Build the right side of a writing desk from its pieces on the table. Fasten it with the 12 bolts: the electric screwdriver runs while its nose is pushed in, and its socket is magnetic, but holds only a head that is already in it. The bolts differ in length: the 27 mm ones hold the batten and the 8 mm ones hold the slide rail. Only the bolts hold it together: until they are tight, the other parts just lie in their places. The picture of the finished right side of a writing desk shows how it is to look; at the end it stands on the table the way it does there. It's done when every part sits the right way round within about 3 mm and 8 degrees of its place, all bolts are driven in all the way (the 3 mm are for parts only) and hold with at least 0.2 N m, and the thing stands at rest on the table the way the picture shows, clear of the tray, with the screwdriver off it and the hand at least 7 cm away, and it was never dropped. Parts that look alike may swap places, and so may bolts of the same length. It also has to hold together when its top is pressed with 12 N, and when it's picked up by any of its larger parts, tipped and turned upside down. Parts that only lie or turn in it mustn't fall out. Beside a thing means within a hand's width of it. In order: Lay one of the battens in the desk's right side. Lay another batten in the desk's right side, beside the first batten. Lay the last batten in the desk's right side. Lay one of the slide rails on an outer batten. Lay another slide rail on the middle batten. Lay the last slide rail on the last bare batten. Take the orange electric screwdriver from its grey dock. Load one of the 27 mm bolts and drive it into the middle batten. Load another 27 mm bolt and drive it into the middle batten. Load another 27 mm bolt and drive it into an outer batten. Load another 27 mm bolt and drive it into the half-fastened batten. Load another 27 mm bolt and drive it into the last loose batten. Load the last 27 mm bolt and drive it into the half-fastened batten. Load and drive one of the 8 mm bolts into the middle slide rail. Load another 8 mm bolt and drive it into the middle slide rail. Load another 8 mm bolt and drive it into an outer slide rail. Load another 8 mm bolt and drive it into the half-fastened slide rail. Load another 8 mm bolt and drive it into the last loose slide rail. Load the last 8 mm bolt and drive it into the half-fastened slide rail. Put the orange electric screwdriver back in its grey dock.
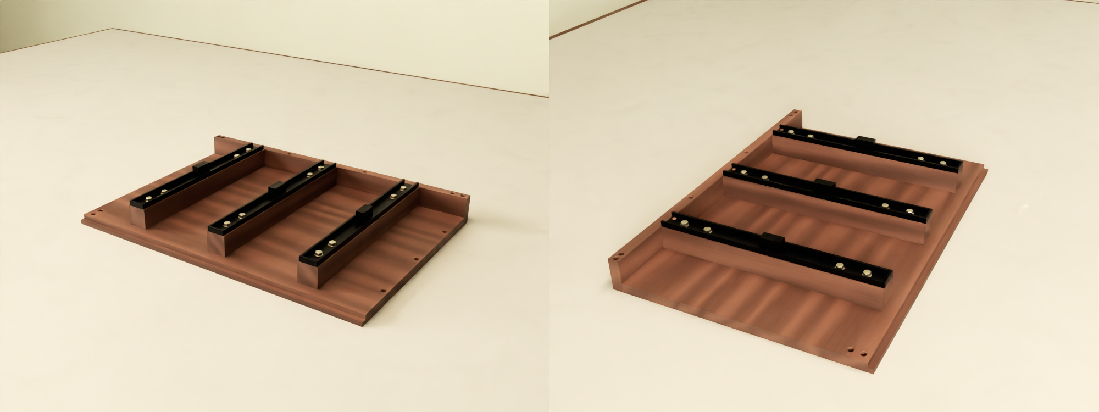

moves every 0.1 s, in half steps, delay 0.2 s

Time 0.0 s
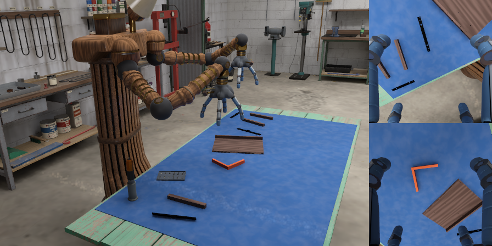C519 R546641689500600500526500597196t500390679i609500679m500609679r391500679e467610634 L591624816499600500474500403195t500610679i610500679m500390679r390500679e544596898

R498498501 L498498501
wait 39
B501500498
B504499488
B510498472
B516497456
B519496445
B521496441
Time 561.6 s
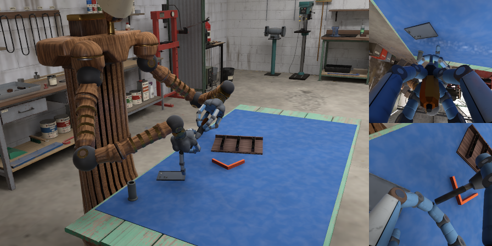C519 R500678655522577560594500465000t500492662i618500676m500507662r382500676e388648583 L520652680447560440573568503025t500521679i522500678m500477679r479500678e517651809

Lt503473483
R500496503 L497496500499502499500t503473483
R498496504 L497496500496504496500t503473483
L499498501486514485500t503473483
L499498501476528474500t503473483
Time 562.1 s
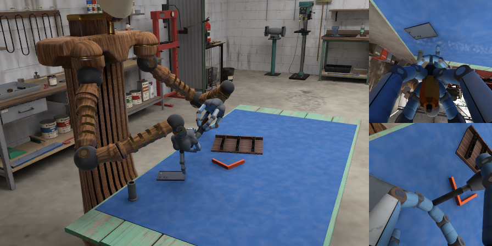C519 R501677656522577560594500465000t500492662i618500676m500507662r382500676e389648583 L520652680447560440574567503024t500521679i522500678m500477679r479500678e517651809

L499496499472536466500t503473483e507498490
R500498503 L497496497469538463500t503473483
L497498500468538462500t503473483
Rm501497498 L497498500469538463500t503473483i470501481
L496498498485518481500t503473483
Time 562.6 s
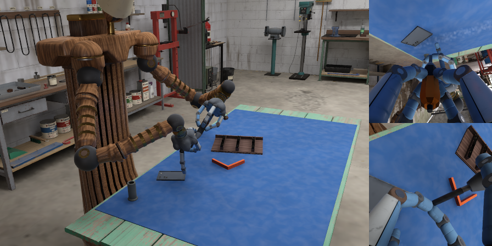C519 R501677657522577560594500465000t500492662i618500676m499507662r382500676e389648583 L520651680447561441585540465024t500521679i521500678m500477679r478500678e517651808

L496498498511488512500t503473483e504494502
L496500501526466534500t503473483
L496500501531458539500t503473483
Lt503473483i470500481
L496498498495508494500t503473483e506496497
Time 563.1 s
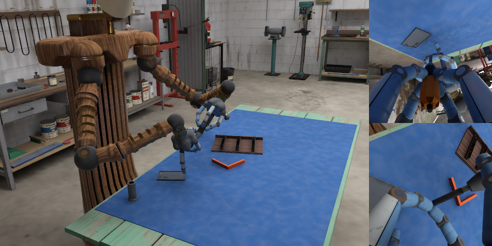C519 R501677657522577560594500465000t500492662i618500676m499507662r382500676e389648583 L520652680447561441585539464024t500521679i522500678m500477679r479500678e517651807

L496498498478528474500t503473483
L496498498469538463500t503473483
L496498498466540460500t503473483
L494498500468540462500t503473483e505500493
R500498503 L494498500469540463500t503473483
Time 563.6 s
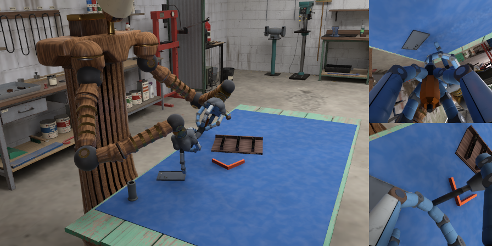C519 R501677657522577560594500465000t500492662i618500676m499507662r382500676e389648583 L520651680447561441583525451024t500521679i522500678m500477679r479500678e517651807

R498498504 L497498500469538463500t503473483
L497498500477528472500t503474484
L497498500489512488500t503474484
Rt500503498m502497498 Lt503473483
Lt503473483
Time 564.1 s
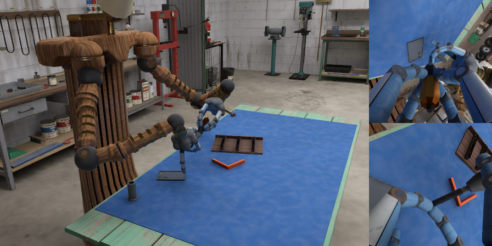C519 R501677657522577560594500465000t500492662i618500676m499507662r382500676e389648583 L520651680448563443565485425024t500521679i522500678m500477679r479500678e517652805

Lt503473484
Lt503474484
Lt503474484
Lt503473483
Rm503497498 Lt503473483
R500498500 Lt503473484
Lt503473484
R497502497 Lt503473484
R492506494 Lt504473483
R485512489 Lt504473483i469500480
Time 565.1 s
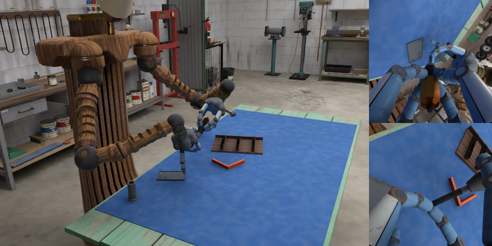C519 R501677657522577560594500465000t500492662i618500676m499507662r382500676e389648583 L520651680448563442564485425024t500521679i522500678m500477679r479500678e517652805

R478516482m500497498 Lt504473483
R475518479t500502499i501500500m498496497r499500500 Lt504473483
R478516482 Lt504473483i470500481
R486512488i499500500 Lt504473483
R493504495i499500500m499496497r501500500 Lt504473483i469500480
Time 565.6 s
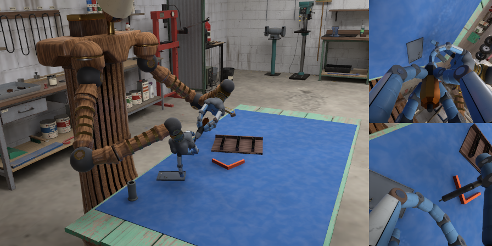C519 R497680653523577560594500465000t500493662i619500676m501506662r381500676e383650584 L520651679448563442565485425025t500521679i522500678m500477679r479500678e517652805

R497500500 Lt504473483
Lt504473483
L497498503t504473483i470500481
Lt504473483
Lt504473483i469500480
Lt504473483
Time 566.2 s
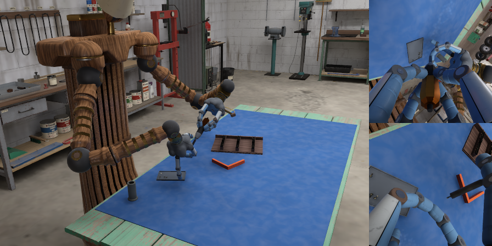C519 R496682651522577560594500465000t500493662i618500676m501506662r382500676e381651584 L520652680448563442565485425025t500521679i522500678m500477679r479500678e517652805

Lt504473483
Lt504473483i470500481
Lt504473483
Lt504473483
Lt504473483i469500480
Lt504473483
Lt504473483
Lt504473483i470500481
R496498498r499500500 L501494501t504473483
R486494491t500499499i508500496m499501498r492500496e493490493 L510488507t504473483
R477490483497494497500t500498500i520500488m499503500r483500490 L521480516503498500500t504473483i469500480
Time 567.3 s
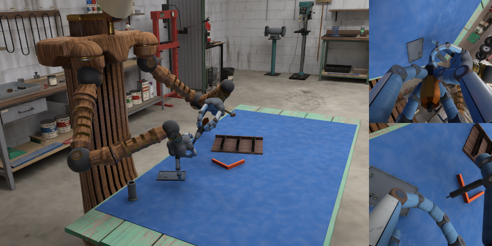C519 R495682651522577560594500465000t500493662i618500676m501506662r382500676e381651584 L520652680448563442565485425025t500521679i522500678m500477679r479500678e517652805

R464490479489480488500t500495501i521500487m499506501r483500490 L534470531508492503500t504473483e522466518
R457492480480464478500i516500489r484500489 L545468546517484509500t504473483i469500481r530500481
R464498490471450472500t500497501i511500491r487500490 L553476563531470515500t504473483
R476504503470442470500m500502501 L554488576543458520500t504473483e521446546
R484506506469438472500 L552492580547452522500t504473483
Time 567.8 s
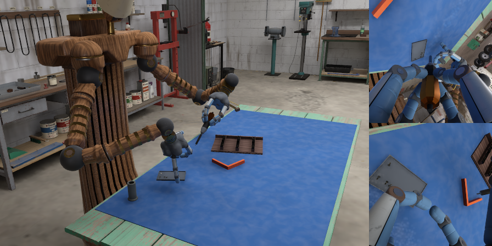C519 R488680647521580556597488480003t500488662i640500663m500511662r363500665e375646581 L528646686450565443570493429025t500521679i522500678m500477679r479500678e521646809

R483506508469436472500 L549490580549448520500t504473483
R480508505470436473500e524458473 L545490578547444519500t504473483e512442549
R480508505471436478500 L544492577545444516500t504473483
R480508505473434479500 L545494573543442514500t504473483
R480508505474432481500 L547496568542440513500t504473483e508446536
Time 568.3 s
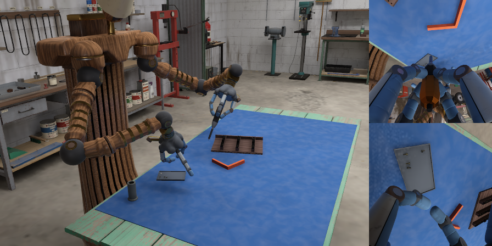C519 R483683647516589542583465544006t500487663i646500657m500513663r354500658e378637574 L543645708460579454591532475024t500521679i522500678m500477679r479500678e524632823

R481508503474432483500 L547496568539438510500t504473483i469500480
R480508505474432486500 L548494570538436509500t504473483
R481510503475430488500e547446481 L547494571535436508500t504473483e502450531
R483510505478430491500 L547494571532434506500t504473483
R483506505478430493500 L547494571531434501500t504473483m499537475
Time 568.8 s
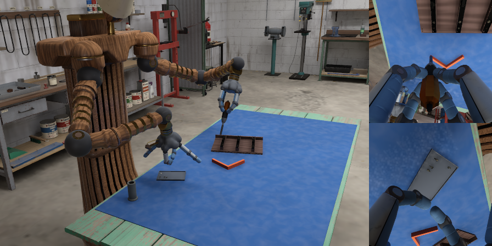C519 R477686648509597524523474594006t500487663i646500657m500513663r354500658e387625568 L558645730475591469578539550024t500521679i522500678m500477679r479500678e525618834

R483506505478428496500 L547492571530432500500t504473483e496456525
R483506505479428498500 L545492570527430500500t504473483
R480512505480430499500 L545494570524430497500t504473483
R481530503483438502500 L545496573524430494500t504473483i469501480e492468521
R483542502489452502500 L544500571520432492500t504473483e492464521
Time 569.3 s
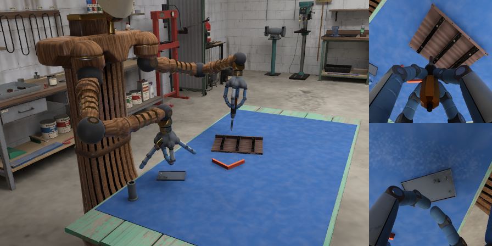C519 R473689649503600507455495589006t500487663i646500657m500513663r354500658e402610565 L573644751489598483527519594024t500521679i521500678m500477679r479500678e523607843

R489538500493474501500 L539516557516444491500t504473483e492456524
R493528498 L527530538512458492500t503473483e495470515
L509530519507478496500t503473483
R497502500 L498524504501494499500t503473483
L496512498t503473483
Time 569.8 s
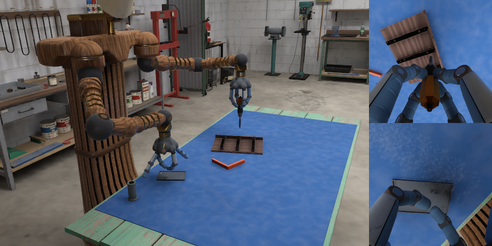C519 R470698649500600499430501572006t500487663i646500657m500513663r354500658e410607566 L584650767500600496475504597024t500521679i521500678m500477679r479500678e519598850

L496500498t503473483
Lt503473483
Lt503473483
Lt503473483
Lt503473483
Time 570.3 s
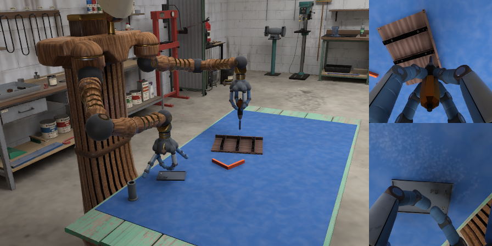C519 R470698649501600499431501572006t500487663i646500657m500513663r354500658e410607566 L584653767501600496475504597024t500521679i521500678m500477679r479500678e519600850

Lt503473483
Lt503473483
Lt503473483
Lt503473483
Lt503473483
Lt503473483
Lt503473483
Lt503473483
Lt503473483
Lt503473483
Lt503473483
L497500500t503473483
L496512498t503473483
L493526498t503473483m500537475
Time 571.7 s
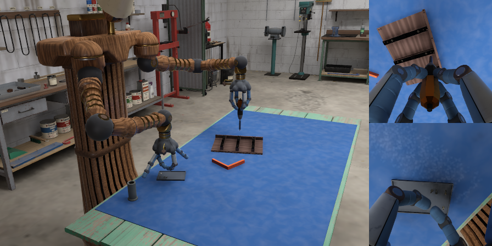C519 R470698649501600500431501572006t500487663i646500657m500513663r354500658e410607566 L584653767501600496475504597024t500521679i521500678m500477679r479500678e519600850

L492536497t503473483r529500481e497516497
L493536498t503473483
L494526500t503473483
L494516500t503473483
Lt503473483
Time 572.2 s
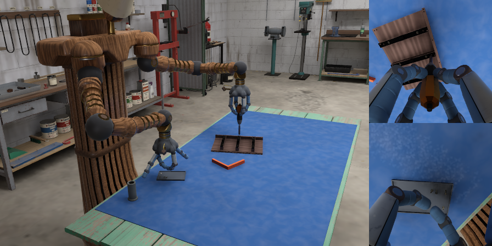C519 R470698649501600500431501572006t500487663i646500657m500513663r354500658e410607566 L583662766500600496475504597024t500521679i521500678m500477679r479500678e517604850

Lt503473483
Lt503473483
Lt503473483
Lt503473483
L497496500t503473483
Lt503473483
L497496500t503473483
L497496500t503473483
L497498500t503473483
L497500500t503473483
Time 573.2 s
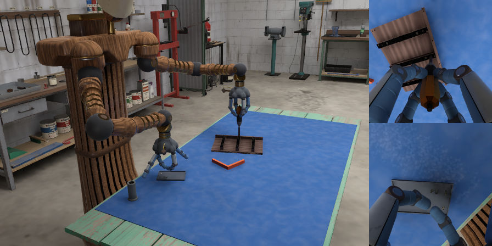C519 R470698649501600500431501572006t500487663i646500657m500513663r354500658e410607566 L582664766501600496475504597024t500521679i521500678m500477679r479500678e517606850

L497500500t503473483
L497500500t503473483
Lt503473483
L499498501t503473483
L499498501t503473483
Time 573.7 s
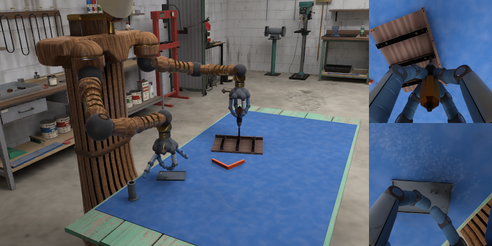C519 R470698649501600500431501572006t500487663i646500657m500513663r354500658e410607566 L583665766500600496475504597024t500521679i521500678m500477679r479500678e516606850

Lt503473483
Lt503473483
Lt503473483
Lt503473483
Lt503473483
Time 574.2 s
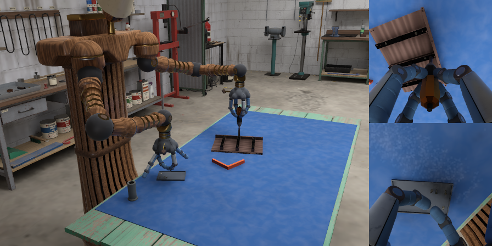C519 R470698649501600500431501572006t500487663i646500657m500513663r354500658e410607566 L583665767501600496475504597024t500521679i521500678m500477679r479500678e516606850

Lt503473483
L496498498t503473483
L496500498t503473483
L497502500t503473483
Lt503473483r529501481
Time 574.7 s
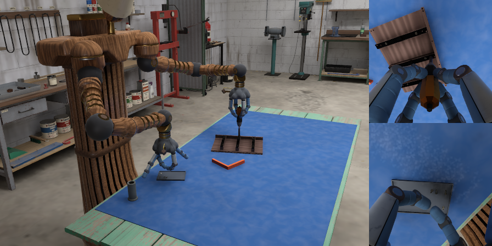C519 R470698649501600500431501572006t500487663i646500657m500513663r354500658e410607566 L583665767501600496475504597024t500521679i521500678m500477679r479500678e516606850

Lt503473483
Lt503473483
Lt503473483
L499502499t503473483e503516492
L499504499t503473483
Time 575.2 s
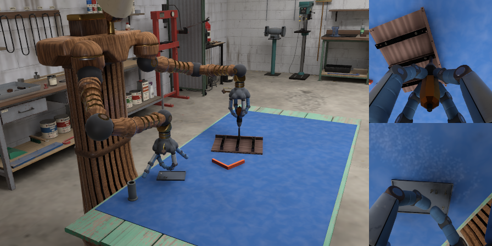C519 R470698649501600500431501572006t500487663i646500657m500513663r354500658e410607566 L583665767501600496475504597024t500521679i521500678m500477679r479500678e516606850

Lt503473483
L497502500t503473483
Lt503473483
L496504498t503473483
Lt503473483
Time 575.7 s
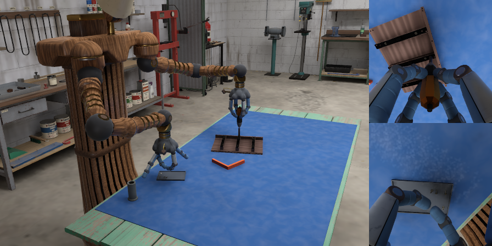C519 R470698649501600500431501572006t500487663i646500657m500513663r354500658e410607566 L583666767501600496475504597024t500521679i521500678m500477679r479500678e516608849

Lt503473483
Lt503473483
L497504500t503473483
Lt503473483
Lt503473483
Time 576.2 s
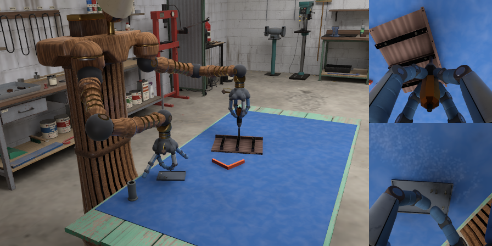C519 R470698649501600500431501572006t500487663i646500657m500513663r354500658e410607566 L583666767501600496475504597024t500521679i521500678m500477679r479500678e516609849

Lt503473483
Lt503473483
L499504499t503473483
Lt503473483
R499502499 Lt503473483
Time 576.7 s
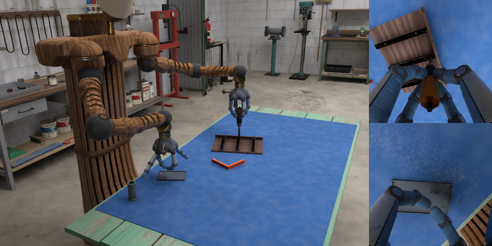C519 R470698649501600500431501572006t500487663i646500657m500513663r354500658e410607566 L583666767501600496475504597024t500521679i521500678m500477679r479500678e516609849

R497512500496498496500 Lt503473483
R496526501492498491500 L497504500t503473483
R494540500488498487500 Lt503473483
R493546498486498485500 Lt503473483
R494536500491500490500 Lt503473483
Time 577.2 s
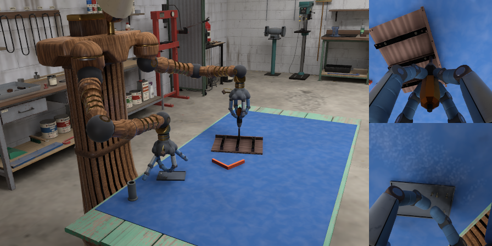C519 R470702649505600495430507571006t500487663i646500657m500513663r354500658e411609567 L583667767501600496475504597024t500521679i521500678m500477679r479500678e516609849

R496522501496500496500 Lt503473483
R497514500 L497504500t503473483
R497512500499500499500 Lt503473483
Lt503473483
R499504499 L497504500t503473483
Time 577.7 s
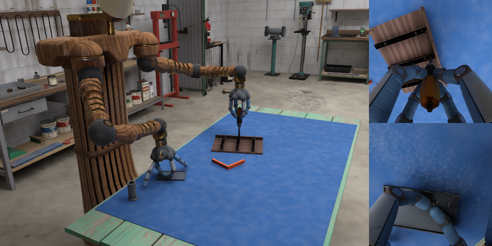C519 R469710649511599490430515570005t500487663i646500657m500512662r354500658e412614569 L583667767501600496475504597024t500521679i521500678m500477679r479500678e516609849

Rm500503503 Lt503473483
Rt500505500m500498503 Lt503473482
Lt503473482r529500481
Rt500505500m500498502 L496504498t503473483
Rt500501500m500501501 Lt503473483
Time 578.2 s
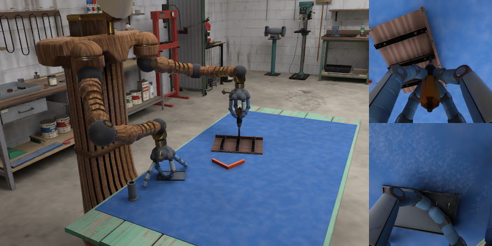C519 R469711649511599489430515570002t500489663i646500657m500510661r354500658e412615569 L583667767501600496475504597024t500521679i521500678m500477679r479500678e516609849

Rt500503498i497500503m500498499r502500501 L497504500t503473483
Rt500503497i493500506m500496497r506500505 Lt503473483
Ri493500506m500496498r508500506 Lt503473483i472508481m509537475r532494480
Ri492500506r508500506 Lt502474483i474511482m513537475r533491480
Rt500503498i492500506r508500506 Lt502473483i474512482m515537475r533489480
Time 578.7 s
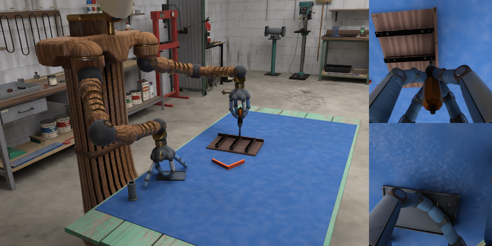C519 R469711649511599489430516570000t500492662i642500661m500508661r358500661e412615569 L583667766501600496474504596024t500520679i517494676m489477678r475506679e516609849

Ri492500506r508500505 L497504500t502473483i474512482m515537476
Ri492500505r508500505 Lt502473483i474511482m514537476r533489481
Ri492500505r508500505 Lt502473483i471504482m503537476r529496482
Ri492500505r508500505 Lt502473483i469500481m498537476r527500483
Ri492500505r508500505 L497504500t503473483i468498481m494537476r525503484
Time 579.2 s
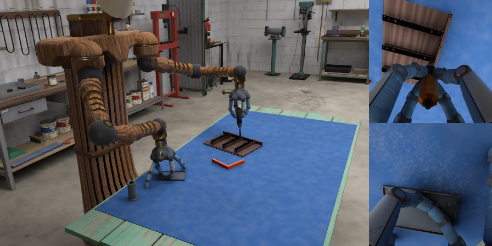C519 R469710649511599489430516570000t500492663i635500666m500508661r366500667e412615569 L583667767501600496474504597024t500521679i524504679m507477678r482496677e516609849

Rr508500505 Lt503473483i468497481r525504484
Ri492500505 Lt503473483m494537476
Ri492500505r508500505 Lt503473483i467497480m494537476
R500500500 Lt503473483i467497479r526503484
R500492500501500501500 Lt503473483i466497479r526504484
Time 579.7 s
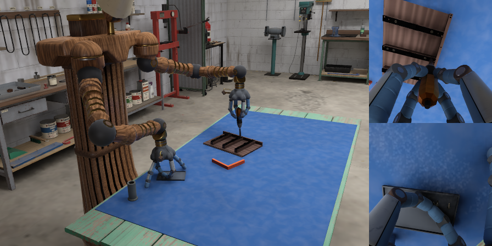C519 R469710649511599489430516570000t500492663i634500667m500508661r367500667e412615569 L583667767501600496475504597024t500521679i524503679m505477679r481497677e516609849

R500480500504500504500i492500505r508500505 Lt503473483m495537476
R503460500509500510500i492500505r508500505 Lt503473483
R504450502515500513500i492500505r508500504 Lt504473483r527503483
R503454500514500512500 Lt504472483
R500468500509500510500i496500502 Lt504472482
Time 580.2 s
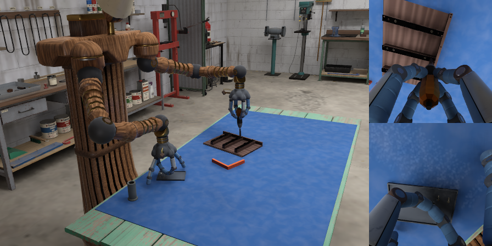C519 R470704649506600494430509571000t500492663i624500673m500508661r377500673e412611568 L583667766501600496475504597024t500521679i522501678m502477679r480499678e516609849

R500484500i499500500 Lt504472482i468498479
Lt504472482
Ri499500500 Lt504472482m498536476
Lt504472482
Lt504472482
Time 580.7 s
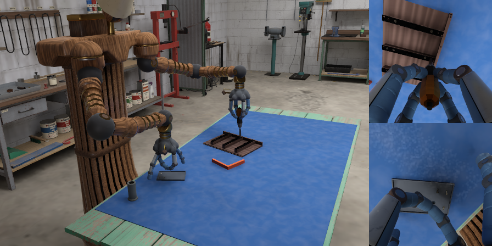C519 R470698650500600500429500571000t500492663i619500676m500508661r381500675e412607566 L583667767501600496475504597024t500521679i522501678m501477679r479500678e516609849

Lt504472482
Lt504472482
Lt504472482
Lt504472482
Lt504472482
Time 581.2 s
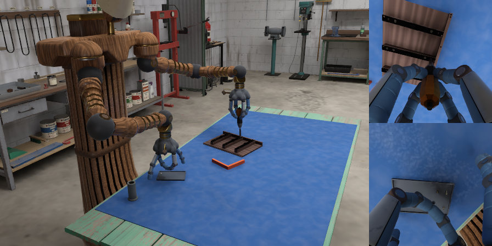C519 R470698650500600500429500571000t500492663i618500676m500508661r381500675e412607566 L583667767501600496475504597024t500521679i522500678m500477679r479500678e516609849

Lt504472482m498536476
Lt504472482
Lt504472482
Lt504472482i468499479r528502483
Lt504472482
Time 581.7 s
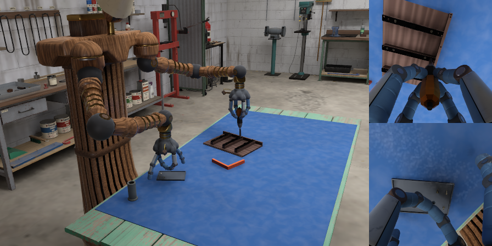C519 R470699650500600500429500571000t500492663i618500676m500508661r381500675e412607566 L583667767501600496475504597024t500521679i522500678m500477679r479500678e516609849

Lt504472482
Lt504472482
Lt504472482r528501483
Lt504472482
Lt504472482
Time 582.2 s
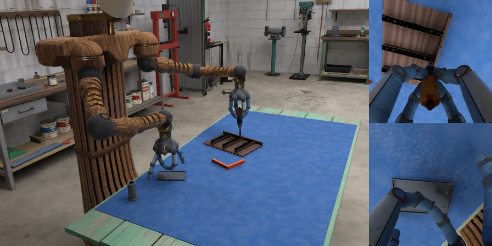C519 R470699650500600500429500571000t500492663i618500676m500508661r381500675e412607566 L583667767501600496475504597024t500521679i522500678m499477679r479500678e516609849

L496500498t504472482
L496492498t504472482
L496490498t504472482
L496492498t504472482
L497496500t504472482
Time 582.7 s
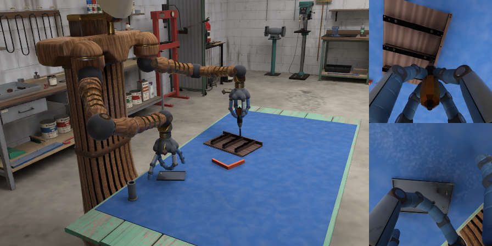C519 R470699650500600500429500571000t500492663i618500676m500508661r381500675e412607566 L583666766501600496475504597024t500521679i522500678m499477679r479500678e516609849

L497500503t504472482
L496504501t504472482
L494508500t504472482m500536477
Lt504472482
L497506500t504472482i468500479
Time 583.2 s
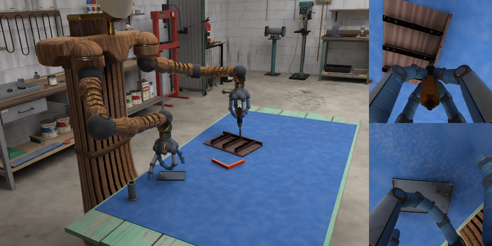C519 R470698650500600500429500571000t500492663i618500676m500508661r381500675e412607566 L583667767501600496475504597024t500521679i521500678m499477679r479500678e516609849

Lt503472482i469503480m504536477r529497483
Lt503472482i473509481m513536477r531492482
Lt502473482i474512482m516536477r532489481
Lt502473482i474513482m517536477r532488481
Lt502472482i473507483r530494482
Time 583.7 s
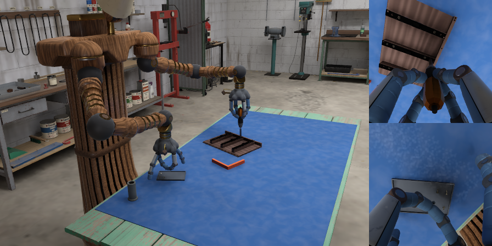C519 R470699650500600500429500571000t500492663i618500676m500508661r381500675e412607566 L583667767502600496474504596024t500520679i518496677m492477678r475504679e516610849

Lt502472482i471503481m503536477r528497483
Lt503472482i469500481m499536477r527500484
Lt503472482r526501484
Lt503472482m497536477
Lt503472482i469499480r526501484
